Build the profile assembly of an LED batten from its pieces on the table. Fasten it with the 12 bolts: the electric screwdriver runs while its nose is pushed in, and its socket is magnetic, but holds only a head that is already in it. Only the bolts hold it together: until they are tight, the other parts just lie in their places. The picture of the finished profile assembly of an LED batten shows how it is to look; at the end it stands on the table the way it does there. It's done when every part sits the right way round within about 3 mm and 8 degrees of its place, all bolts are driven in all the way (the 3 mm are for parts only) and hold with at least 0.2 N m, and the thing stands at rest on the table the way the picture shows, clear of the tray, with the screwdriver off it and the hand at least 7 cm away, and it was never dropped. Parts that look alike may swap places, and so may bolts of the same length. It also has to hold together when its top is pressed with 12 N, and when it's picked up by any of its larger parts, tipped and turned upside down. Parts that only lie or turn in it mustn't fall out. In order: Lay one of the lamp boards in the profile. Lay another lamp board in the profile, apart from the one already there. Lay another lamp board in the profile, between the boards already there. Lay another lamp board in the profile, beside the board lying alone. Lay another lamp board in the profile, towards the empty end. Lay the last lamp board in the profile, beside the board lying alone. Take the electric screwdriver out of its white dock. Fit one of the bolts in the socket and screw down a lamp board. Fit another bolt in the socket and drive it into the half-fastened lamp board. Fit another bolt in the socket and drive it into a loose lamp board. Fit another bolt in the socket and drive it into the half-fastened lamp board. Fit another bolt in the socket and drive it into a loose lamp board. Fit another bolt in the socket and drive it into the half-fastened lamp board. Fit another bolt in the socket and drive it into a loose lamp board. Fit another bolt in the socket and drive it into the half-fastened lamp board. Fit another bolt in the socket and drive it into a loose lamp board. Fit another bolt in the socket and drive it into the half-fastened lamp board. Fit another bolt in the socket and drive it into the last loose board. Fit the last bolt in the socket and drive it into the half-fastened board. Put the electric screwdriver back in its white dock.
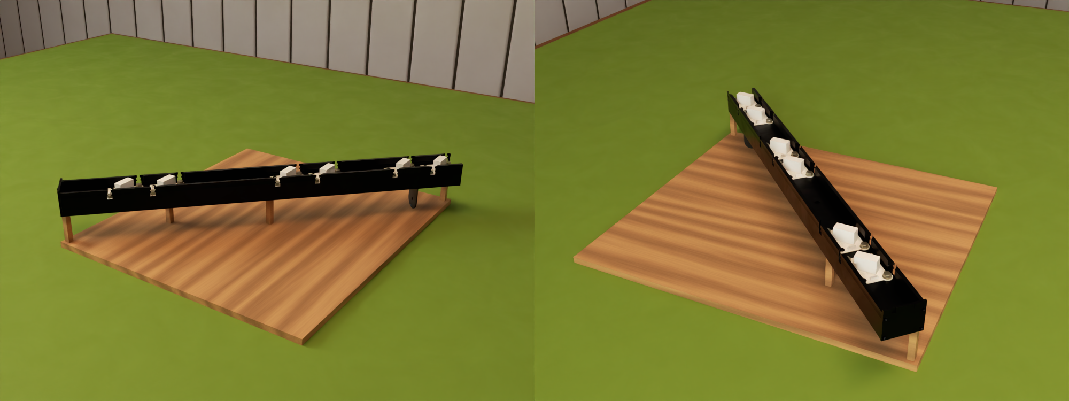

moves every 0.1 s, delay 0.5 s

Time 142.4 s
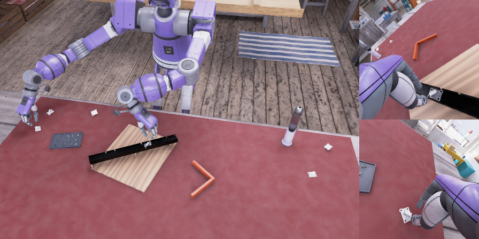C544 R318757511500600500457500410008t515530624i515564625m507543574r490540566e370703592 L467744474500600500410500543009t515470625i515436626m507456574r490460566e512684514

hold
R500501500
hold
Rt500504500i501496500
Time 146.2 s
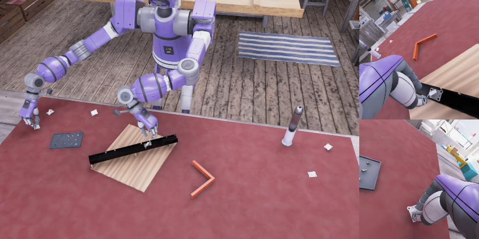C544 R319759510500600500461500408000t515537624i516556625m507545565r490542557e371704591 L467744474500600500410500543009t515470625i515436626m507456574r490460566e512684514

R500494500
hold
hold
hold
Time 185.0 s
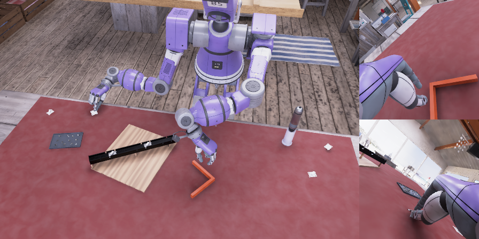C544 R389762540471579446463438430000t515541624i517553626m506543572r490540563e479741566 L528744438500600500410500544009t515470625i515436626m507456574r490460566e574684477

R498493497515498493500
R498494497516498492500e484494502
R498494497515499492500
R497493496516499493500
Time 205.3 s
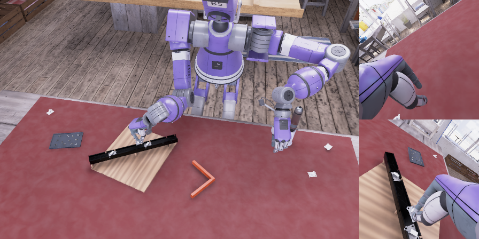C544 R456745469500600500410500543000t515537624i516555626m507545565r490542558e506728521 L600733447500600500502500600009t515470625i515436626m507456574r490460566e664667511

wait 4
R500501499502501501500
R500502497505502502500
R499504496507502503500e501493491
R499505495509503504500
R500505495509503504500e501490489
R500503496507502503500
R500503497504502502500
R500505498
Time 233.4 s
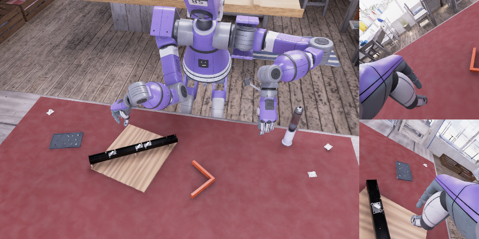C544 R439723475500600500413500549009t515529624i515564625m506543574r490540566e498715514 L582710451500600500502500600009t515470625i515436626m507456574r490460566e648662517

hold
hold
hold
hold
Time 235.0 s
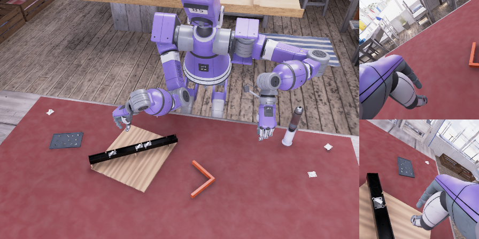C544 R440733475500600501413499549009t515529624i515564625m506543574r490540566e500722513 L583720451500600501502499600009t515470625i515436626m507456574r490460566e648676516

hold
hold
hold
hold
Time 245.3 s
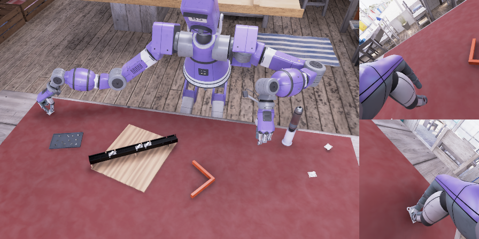C544 R326764541500600500402500483000t515536624i516554626m506545564r490542557e422726557 L583725451500600500502500600009t515470625i515436626m507456574r490460566e648689516

R500469498500504500500
R506467495501505500500
R514470488500506500500
R524479478500507500500
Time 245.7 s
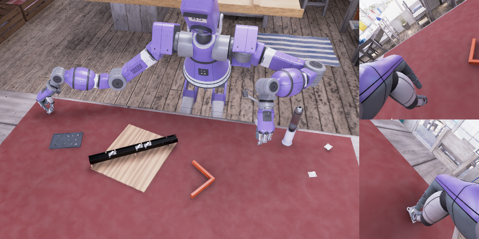C544 R326762541500600500402500483000t515536624i516554626m506545564r490542557e422726557 L583725451500600501502500600009t515470625i515436626m507456574r490460566e648689516

R533490470500507499500
R538496465500507499500
R538499464500507499500
R537501465500507499500
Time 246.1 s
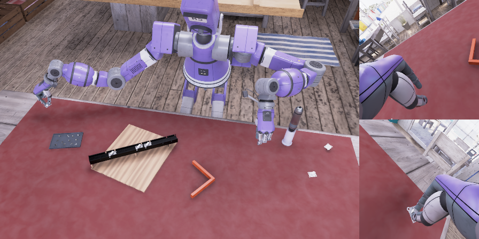C544 R328749539500600500401500489000t515536624i516554626m506545564r490542557e421724556 L583725451500600500502500600009t515470625i515436626m507456574r490460566e648689516

R539502464500507499500
R539502464500506500500
R540502463501506500500
R539502463501507499500
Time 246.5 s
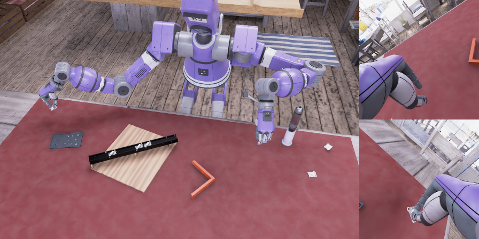C544 R342744526500600500400500500000t515536624i516554626m506545564r490542557e428730547 L583725451500600501502499600009t515470625i515436626m507456574r490460566e648689516

R538502464500507499500
R538501465500506499500
R538499466500506500500
R539499464500507500500
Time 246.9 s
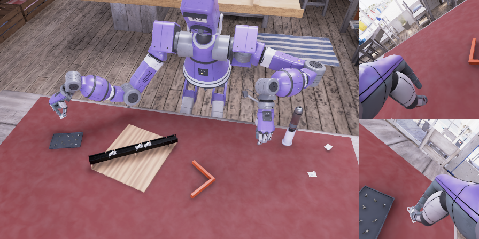C544 R359744510499600500400499510000t515536624i516554626m506545564r490542557e438736539 L583725451500600501502499600009t515470625i515436626m507456574r490460566e648689516

R538500464500507499500
R540500462500506499500
R540500464500506500500
R539500465500507500500
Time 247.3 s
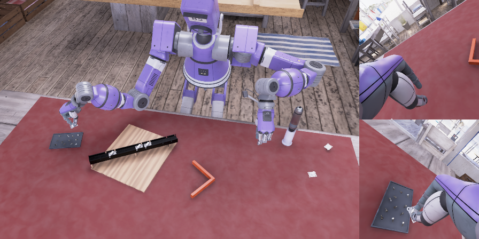C544 R376745494500600500402500520000t515536624i516554626m506545564r490542557e449737529 L583725451500600500502500600009t515470625i515436626m507456574r490460566e648689516

R539500466500507499500
R537500466500506499500
R535500466500506500500e513484484
R527500474500505500500
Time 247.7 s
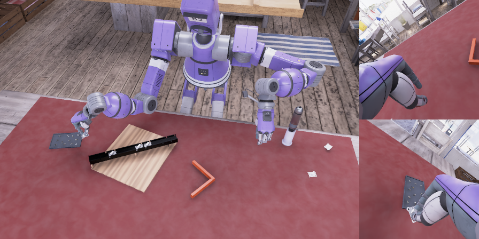C544 R393745478500600500405500530000t515536624i516554626m506545564r490542557e460735520 L583725451500600501502499600009t515470625i515436626m507456574r490460566e648689516

R519501483500503500500e502492494
R511501492
R503500498t502508498
R500500499500500499500
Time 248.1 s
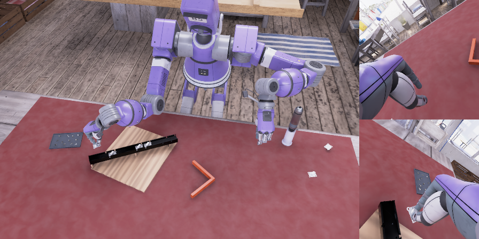C544 R410745463500600500408500540000t515536624i516554626m506545564r490542557e469729511 L583725451500600500502500600009t515470625i515436626m507456574r490460566e648689516

hold
hold
hold
hold
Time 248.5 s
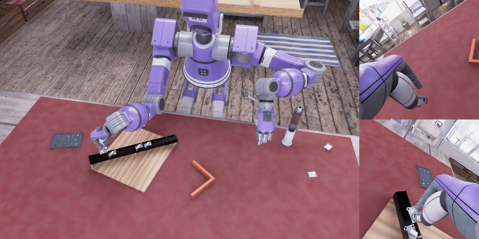C544 R417745456500600500410500543000t516536624i516554626m506545564r490542557e471726508 L583725451500600501502500600009t515470625i515436626m507456574r490460566e648689516

hold
hold
hold
hold
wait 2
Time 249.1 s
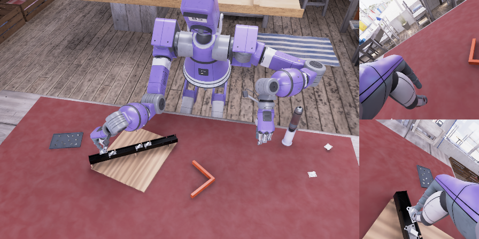C544 R417745456500600500410500544000t516536625i516554626m506545564r490542557e471725508 L583725451500600500502500600009t515470625i515436626m507456574r490460566e648689516

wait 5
R500500500501500501500
R500502499503500502500
R499503497505500504500
R499504495508500505500
R499504494509500505500
R499503496508500505500
R499503497505500504500t501508497
R500504498502500502500
R500505500
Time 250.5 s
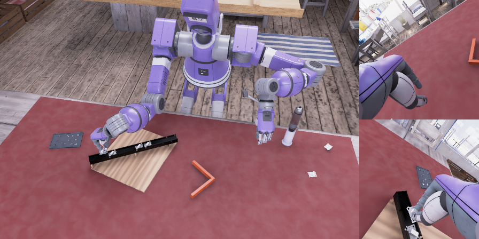C544 R417746456497600505410495543000t516536625i516554626m506545564r490542557e471724507 L583725451500600500502500600009t515470625i515436626m507456574r490460566e648689516

R501505500
R501504500
R500503499499500499500
R500502499496500498500
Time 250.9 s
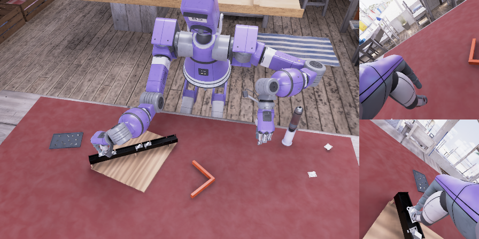C544 R416747454490598516411484542000t516536625i516554626m506545564r490542557e470720505 L583725451500600500502500600009t515470625i515436626m507456574r490460566e648689516

R499501500494500498500
R499502502492500497500
R499502503491500497500
R500501503492500497500t501507498
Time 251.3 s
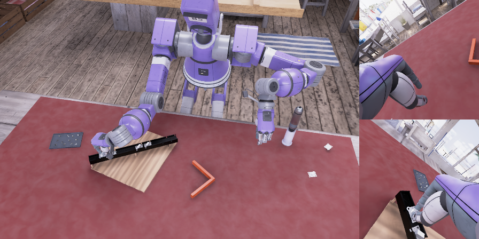C544 R417749454490598517411484542000t516536624i516554626m506545564r490542557e470721505 L583725451500600500502500600009t515470625i515436626m507456574r490460566e648689516

R500502502
R499502501499500500500
R499502500
R500501500
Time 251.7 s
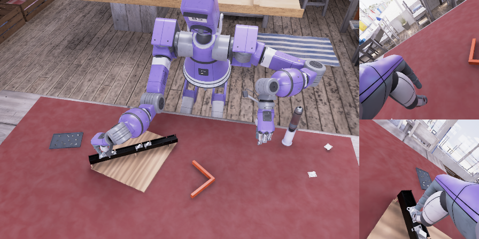C544 R416750454493599508410490543000t516536624i516554626m506545564r490542557e470723507 L583725451500600500502500600009t515470625i515436626m507456574r490460566e648689516

R500501500
hold
hold
hold
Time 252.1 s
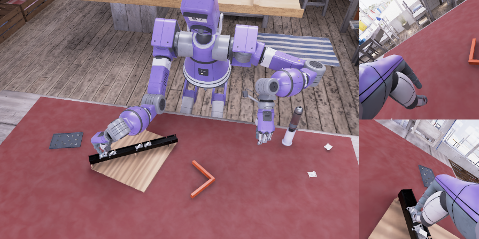C544 R416751455496600501410496544000t516536624i516554626m506545564r490542557e471726509 L583725451500600501502499600009t515470625i515436626m507456574r490460566e648689516

hold
hold
hold
hold
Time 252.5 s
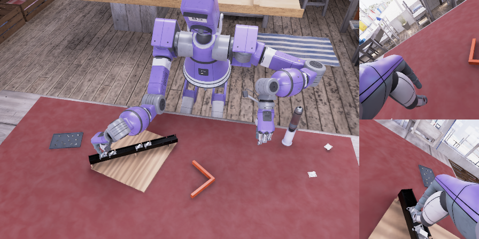C544 R416751455496600501410496544000t516536624i516554626m506545564r490542557e471727509 L583725451500600500502500600009t515470625i515436626m507456574r490460566e648689516

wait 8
Rt501506499i501493498
Rt500502499i500497499
Rt500499500i500501500
hold
Rt501498500i500502500
Rt501497500i500503500
Rt501495500i500505500
Rt501494500i499505500
Rt501494501i499506500
Rt501494501
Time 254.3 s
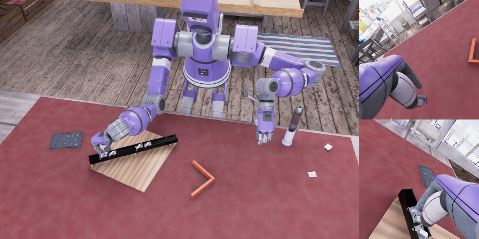C544 R416751455496600501410496544000t515536624i516555626m506545564r490542557e471727509 L583725451500600500502500600009t515470625i515436626m507456574r490460566e648689516

Ri498506501m500500501
R500500500t501496502m500499510r500498508
R500499500i499504501m500498509
R500495501t501496501m500500507
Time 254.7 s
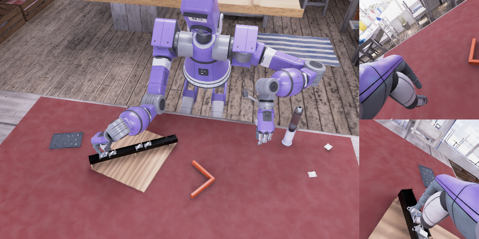C544 R416751455495600501410496544001t515534623i517556625m506545564r490542557e471727509 L583725451500600500502500600009t515470625i515436626m507456574r490460566e648689516

R501490503500500499500i499505501r500500502
R503486506499500497500t500498500r500500501
R504486510499500496500i500502500
R503492508
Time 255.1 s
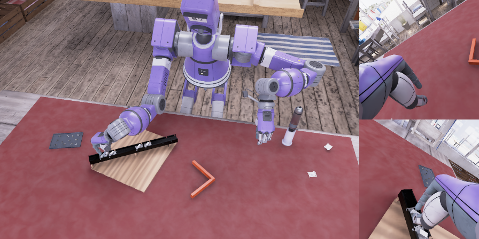C544 R416751455495600501410496544002t514534623i516558624m506544567r490541559e471726509 L583725451500600500502500600009t515470625i515436626m507456574r490460566e648689516

Ri500501500
hold
hold
hold
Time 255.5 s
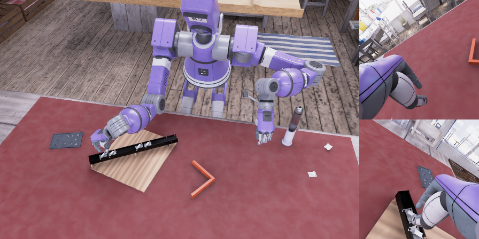C544 R417747456498600500410498544008t515530624i515562625m506544574r490540566e471726509 L583725451500600501502499600009t515470625i515436626m507456574r490460566e648689516

hold
hold
hold
hold
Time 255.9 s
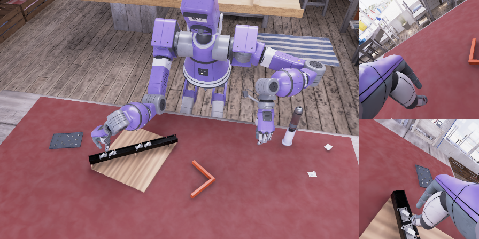C544 R418745458500600500410500544009t515530624i515563625m506544574r490540566e472727509 L583725451500600501502499600009t515470625i515436626m507456574r490460566e648689516

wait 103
L500497500
L500487500
L500478500
L500475499
L500478499
L500488499
hold
hold
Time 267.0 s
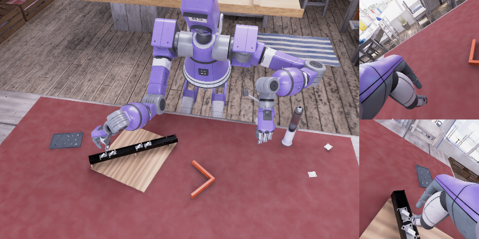C544 R418745458500600500410500544009t515530624i515563625m506544574r490540566e472727509 L583723451500600500502500600009t515470625i515436626m507456574r490460566e647688515

L500500500
hold
hold
B500502500
